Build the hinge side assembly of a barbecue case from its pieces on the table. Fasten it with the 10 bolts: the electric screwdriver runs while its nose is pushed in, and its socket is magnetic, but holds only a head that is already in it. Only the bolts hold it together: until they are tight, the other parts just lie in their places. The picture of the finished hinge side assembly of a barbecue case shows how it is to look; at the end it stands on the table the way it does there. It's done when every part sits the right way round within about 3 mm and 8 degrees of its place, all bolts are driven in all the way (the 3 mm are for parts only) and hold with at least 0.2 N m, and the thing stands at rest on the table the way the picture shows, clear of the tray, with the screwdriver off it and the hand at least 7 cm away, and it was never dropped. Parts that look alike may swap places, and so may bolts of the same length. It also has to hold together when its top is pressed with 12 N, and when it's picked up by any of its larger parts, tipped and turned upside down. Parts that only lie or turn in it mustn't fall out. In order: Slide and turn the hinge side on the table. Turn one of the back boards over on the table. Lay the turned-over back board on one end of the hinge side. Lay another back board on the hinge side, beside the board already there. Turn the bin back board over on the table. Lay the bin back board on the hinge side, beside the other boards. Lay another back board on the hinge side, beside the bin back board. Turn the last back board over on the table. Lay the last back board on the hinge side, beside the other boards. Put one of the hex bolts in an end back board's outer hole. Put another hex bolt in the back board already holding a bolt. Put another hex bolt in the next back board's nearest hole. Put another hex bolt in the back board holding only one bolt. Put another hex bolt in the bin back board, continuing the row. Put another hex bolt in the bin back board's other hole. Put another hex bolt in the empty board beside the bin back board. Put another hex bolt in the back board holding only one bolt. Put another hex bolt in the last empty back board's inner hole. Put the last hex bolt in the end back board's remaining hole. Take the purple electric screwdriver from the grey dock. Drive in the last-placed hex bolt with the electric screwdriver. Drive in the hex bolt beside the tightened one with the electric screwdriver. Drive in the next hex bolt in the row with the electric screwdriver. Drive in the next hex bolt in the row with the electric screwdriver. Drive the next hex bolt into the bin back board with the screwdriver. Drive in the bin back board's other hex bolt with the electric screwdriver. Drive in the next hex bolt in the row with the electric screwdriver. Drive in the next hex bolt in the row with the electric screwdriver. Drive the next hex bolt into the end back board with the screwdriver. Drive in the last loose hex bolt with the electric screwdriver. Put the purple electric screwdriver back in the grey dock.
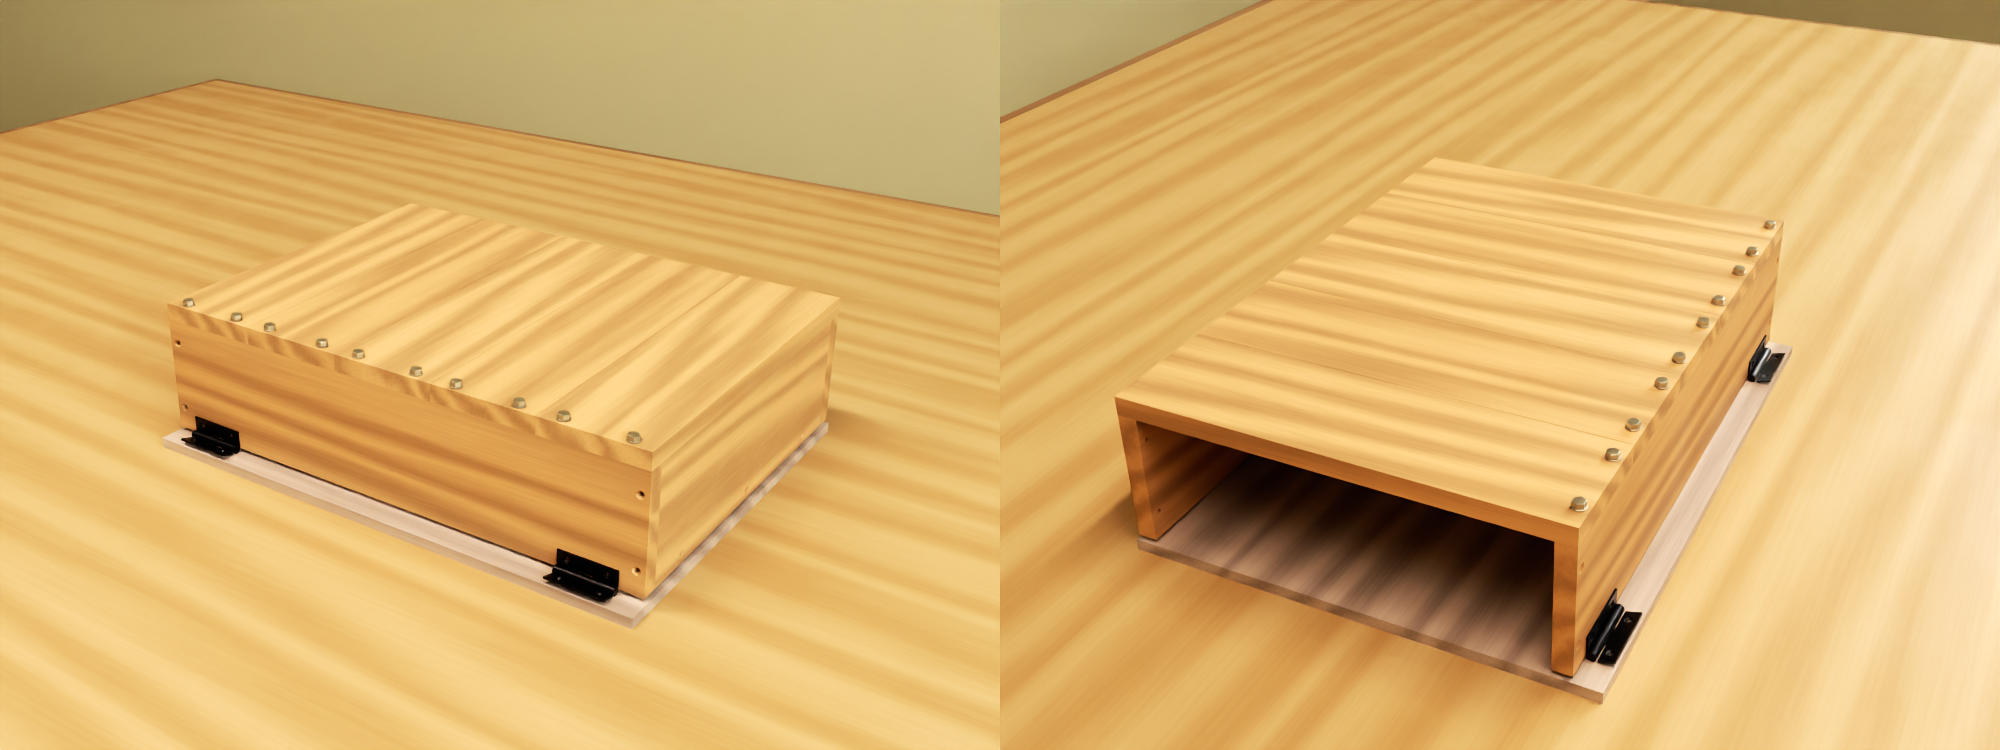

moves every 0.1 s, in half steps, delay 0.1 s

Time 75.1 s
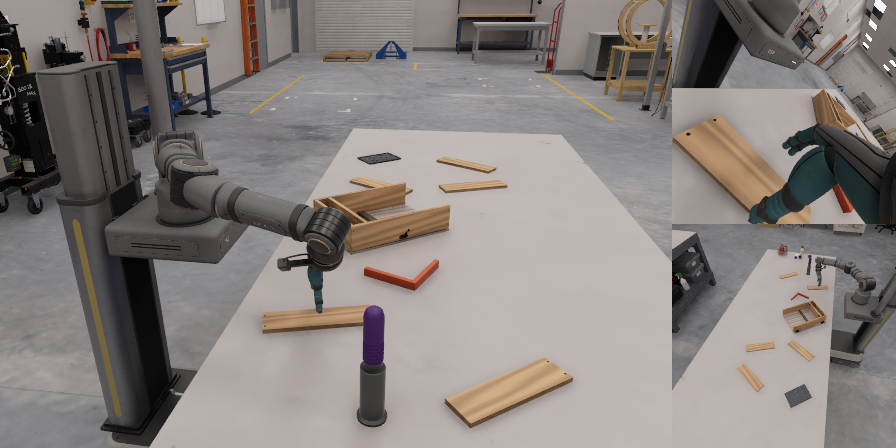C524 R490640475500600500488500599076t513495604i517584605m504584605e432586491

R500550500
R502544502
R502532500
hold
R500504500
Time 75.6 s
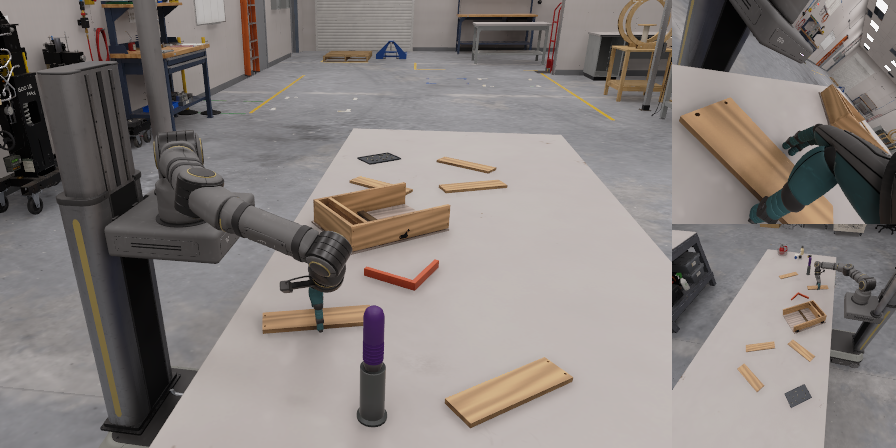C524 R490650475500600500487500599076t513495604i517584605m504584605e433591492

hold
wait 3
R500500500
R500502500
R500504500
R500506500
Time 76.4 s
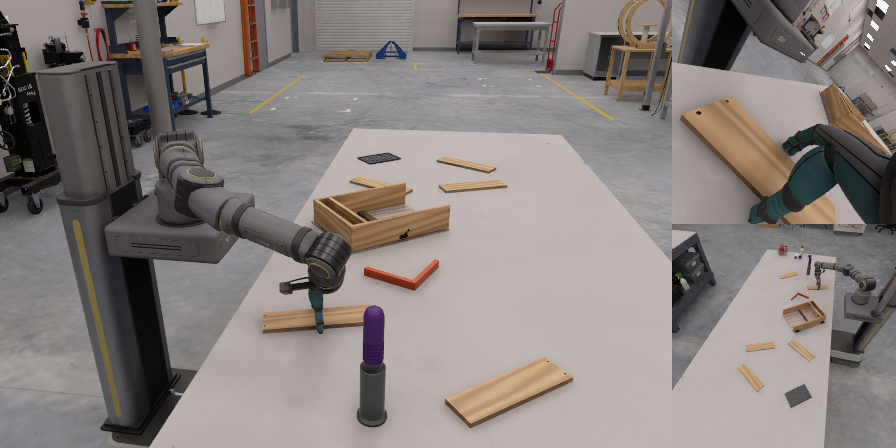C524 R490651475500600500487500599076t513495604i517584605m504584605e433591492

R500506500
R500500500
hold
Rm500500501
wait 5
Rt500507500i500494500m500495500
R502500502498498498500t500512500i500489500m500489500
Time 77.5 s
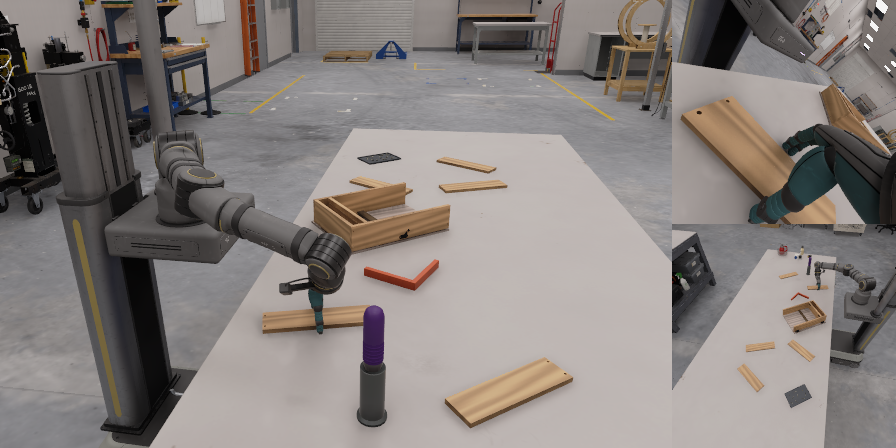C524 R490651475500600500487500599076t513495604i517584605m503584605e433591492

Rt500512500i500488500m500488500
Rt500505500i500496500m500490500
Rt500498500i500501500m500495500
Rt500507500i500497500m500499500
Rt500517499i500491500m500497500
Rt501526497i500485499m500494499
Rt501525497i500485499m500492499
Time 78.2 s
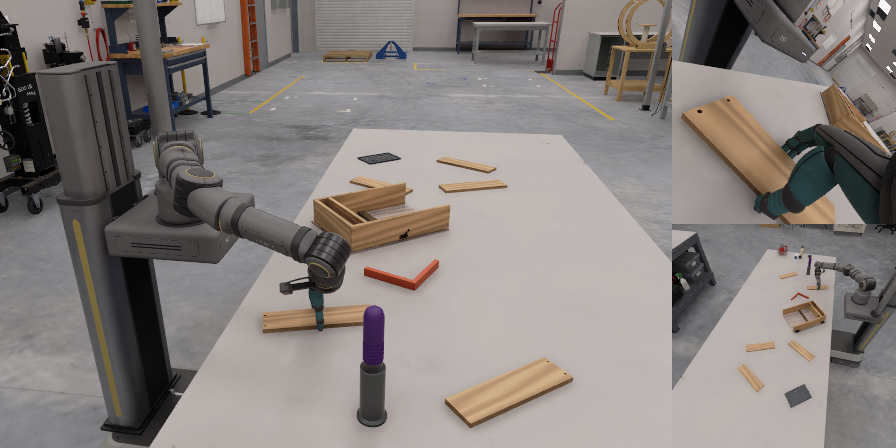C524 R490651476501600499486501599057t513505604i518575605m503575605e433591492

R500490500i500484499m500491499
R500468500
R500450498t501523497m500492499
R500446500t502522497i499485499
R500456500t502521498i499486500
